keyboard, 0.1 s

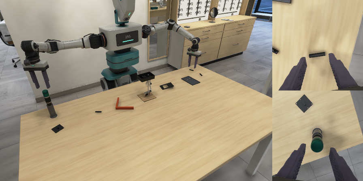R -607 539 948, -1 100 0, -100 -1 1, 56. L 548 737 1629, 0 100 0, -73 0 69, 53. Base. Camera 784, -2 53 85, 100 3 0

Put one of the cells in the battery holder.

-
